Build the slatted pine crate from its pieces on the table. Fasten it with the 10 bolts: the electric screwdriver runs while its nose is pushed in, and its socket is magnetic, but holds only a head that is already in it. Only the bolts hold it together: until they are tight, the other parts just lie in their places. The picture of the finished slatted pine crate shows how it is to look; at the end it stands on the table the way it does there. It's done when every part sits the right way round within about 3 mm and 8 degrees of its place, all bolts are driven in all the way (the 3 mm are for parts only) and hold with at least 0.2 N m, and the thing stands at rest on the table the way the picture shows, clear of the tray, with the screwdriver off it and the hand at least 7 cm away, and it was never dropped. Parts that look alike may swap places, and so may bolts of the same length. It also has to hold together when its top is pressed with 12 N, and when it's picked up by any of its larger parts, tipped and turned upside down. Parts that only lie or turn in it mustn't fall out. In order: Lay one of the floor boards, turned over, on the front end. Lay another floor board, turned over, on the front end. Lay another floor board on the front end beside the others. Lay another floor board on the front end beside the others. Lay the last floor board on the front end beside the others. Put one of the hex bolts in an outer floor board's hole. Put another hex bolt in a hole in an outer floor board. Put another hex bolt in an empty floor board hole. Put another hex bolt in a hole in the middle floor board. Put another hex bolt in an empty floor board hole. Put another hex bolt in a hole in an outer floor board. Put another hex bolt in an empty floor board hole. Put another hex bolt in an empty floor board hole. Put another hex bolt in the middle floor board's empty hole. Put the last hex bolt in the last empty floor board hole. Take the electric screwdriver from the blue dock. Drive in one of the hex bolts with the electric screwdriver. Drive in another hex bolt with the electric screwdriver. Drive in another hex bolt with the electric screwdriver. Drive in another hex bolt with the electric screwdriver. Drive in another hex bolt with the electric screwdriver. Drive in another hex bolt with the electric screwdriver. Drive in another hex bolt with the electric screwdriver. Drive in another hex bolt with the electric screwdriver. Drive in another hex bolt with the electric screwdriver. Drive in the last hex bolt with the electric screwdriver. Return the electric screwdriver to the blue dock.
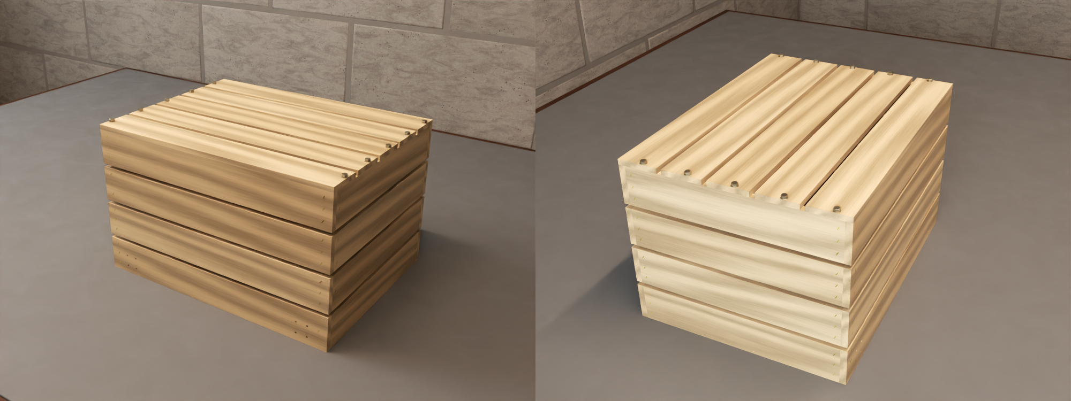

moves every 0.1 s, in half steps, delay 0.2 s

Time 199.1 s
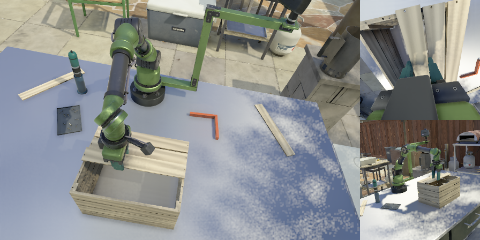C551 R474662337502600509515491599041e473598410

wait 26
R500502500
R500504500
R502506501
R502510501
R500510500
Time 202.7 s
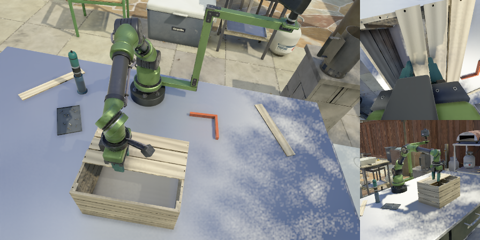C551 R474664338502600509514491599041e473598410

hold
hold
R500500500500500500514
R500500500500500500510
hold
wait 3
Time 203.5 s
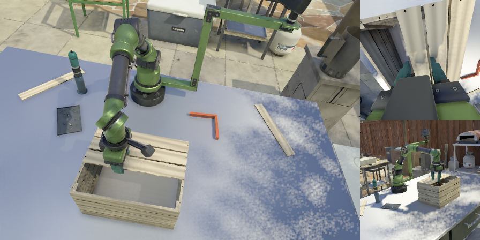C551 R474664338502600509514491599055e473598410

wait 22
R504498500
R511498498497500501500
R516498497496500500500
R518496496496500500500
R518496496496500500500
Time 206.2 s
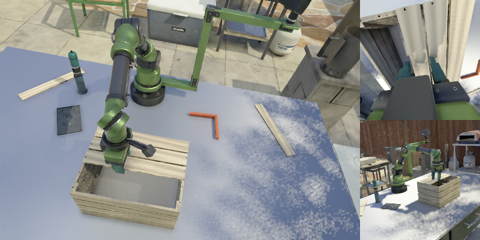C551 R475664337501600508514492599051e473598410

R520498497496500500500
R518498498494500500500
R518496498494500500500
R518496496495500502500
R518496496
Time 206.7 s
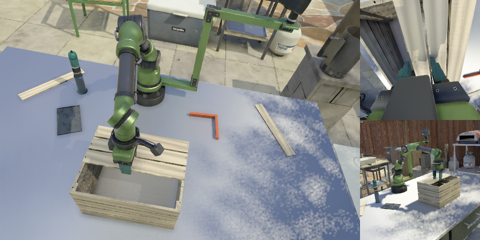C551 R480663337501600504514496599051e475596412

R513496499497500501500
R509498499
R504500500498500499500
hold
hold
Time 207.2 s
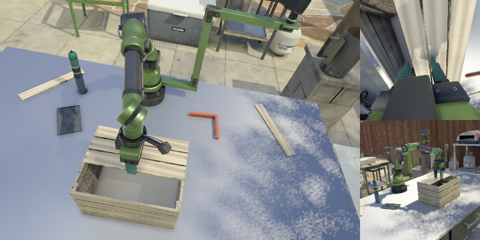C551 R484662336500600500514500599051e477595413

R500500500500500500471
hold
hold
hold
hold
hold
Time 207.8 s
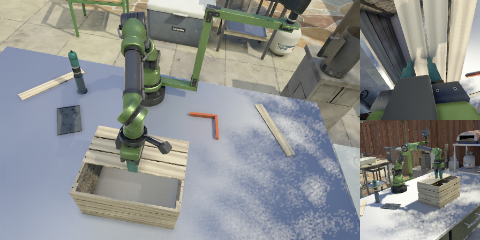C551 R484663336500600500514500599030e477595413

hold
R500502500
R500504500
R500506500
R500508500
R500508500
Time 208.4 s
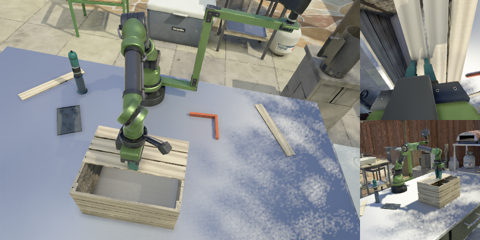C551 R484663336500600500514500599022e477595413

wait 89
R500496500
R497486501
R491476501500498500500
R480472503500496500500
R462472505500494500500
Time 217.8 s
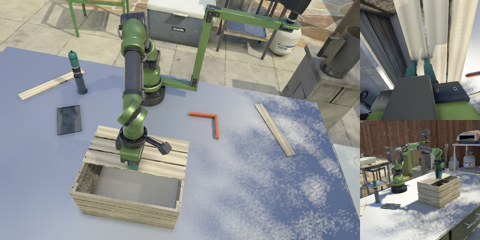C551 R484663336500600500514500599022e477595413

R443476509500492500538
R425486512500490500500
R411498516500488500500
R404508522500486500500
R400512527500486500500
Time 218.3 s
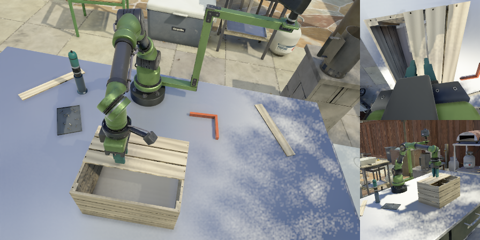C551 R472656338500600500508500600022e473594416

R401512531500486500500
R401514536500486500500
R404514539500484500500e464498523
R405514543499484502500
R407514549499486502500
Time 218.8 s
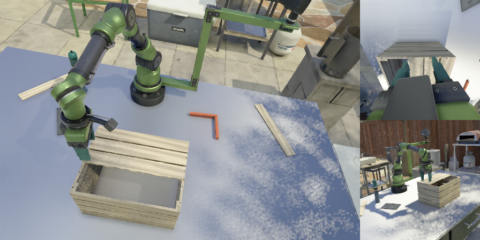C551 R445659345501600500495500600060e465593420

R409514554500486500500
R412514557500486500500
R415514562500486500500
R415514567502486501500
R418514570502486501500
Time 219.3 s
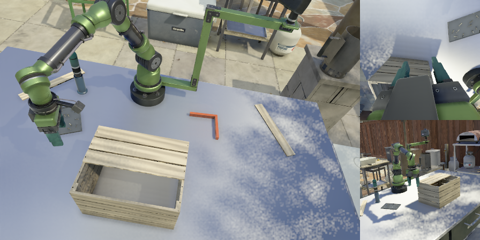C551 R420663359500600499481501598060e457592427

R424514572500484500500
R429514576499484502500
R432514579499486502500
R435512582500486500500
R440512586502486501500e492498516
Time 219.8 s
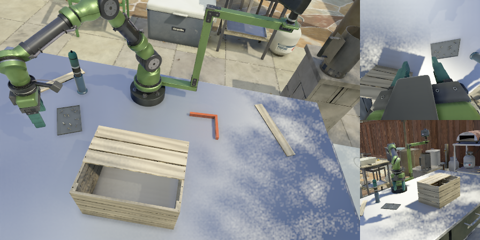C551 R399667378500600500467500594060e450592434

R444512588502486501500e500498506
R449512590500484500500e499498508
R452514595500484500500e496500509
R457516597500486500500e496500505
R463516599500486500500e495502502
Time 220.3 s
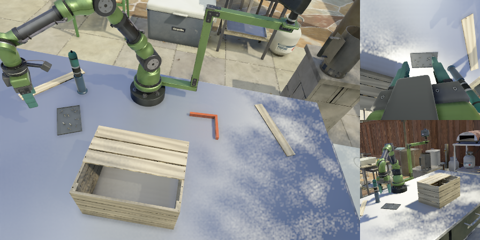C551 R383670402500600500455500589060e448591439

R467516601502486501500
R471516600502484501500e491504507
R479516603500484500500e491504501
R483514603500484500500e492506499
R487514604501486503500e487508500
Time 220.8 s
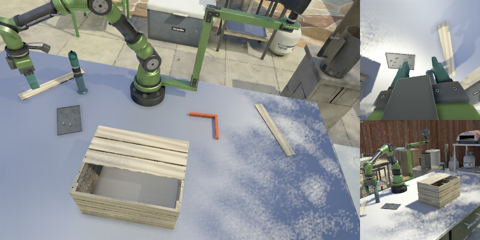C551 R374674429500600500443500582060e446592441

R490518601502486501500e484510498
R494524590500488500500e477514498
R497532576500490500500e475518497
R499534555502492501500e479518494
R500534539502494501500e480518490
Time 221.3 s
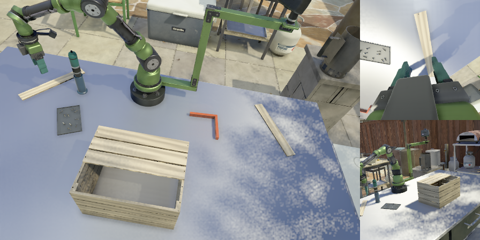C551 R370679455500600500433500574060e442595441

R501530520
R500524506e489512489
R500514500
R500504500
hold
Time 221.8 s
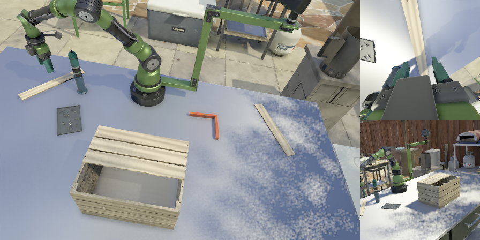C551 R370688464500600500429500571060e437599439

hold
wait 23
R500508500
R500520500
R502540501
R500558500
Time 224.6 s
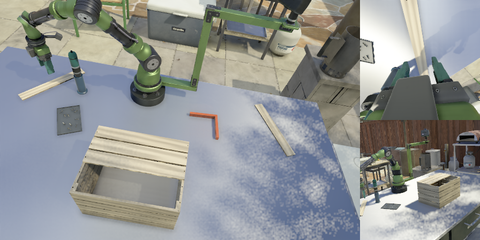C551 R370689464500600500429500571060e437599439

R500568500e472530489
R501570498e472538479
R500558500
R501544498
R500528500
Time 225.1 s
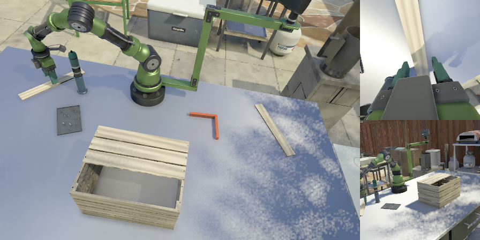C551 R371705464500600500429500571060e431606436

R500514500
hold
hold
R500500500
hold
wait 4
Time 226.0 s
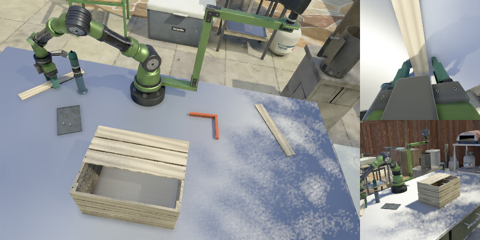C551 R371711464500600500429500571060e428609435

hold
hold
hold
hold
hold
hold
hold
hold
R500500500500500500460
R500500500500500500460
R500500500500500500460
hold
R500500500500500500460
R500500500500500500490
R500500500500500500490
R500500500500500500490
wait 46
R500496500
R500488500
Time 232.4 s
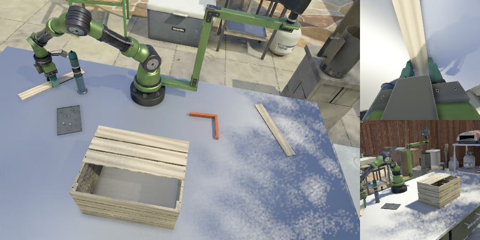C551 R371711464500600500429500571041e428609435

R500474500e510492495
R500460500
R500446494497498501500
R499434487496494500500
R500430472493490502500
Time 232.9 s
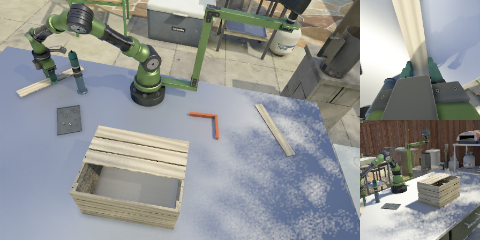C551 R371704464500600500429500571041e430607435

R501430458490486505500
R503434441486482508500
R503436429485478507500
R504438420482474508500
R507438417480472508500
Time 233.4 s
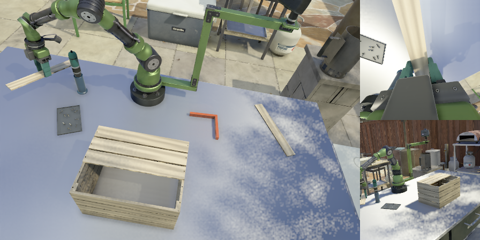C551 R371686453496599491421502561041e440597437

R513440415478472507500e534478506
R515440414478472507500
R518442417476472506500
R523440417476472506500
R526440418477472504500
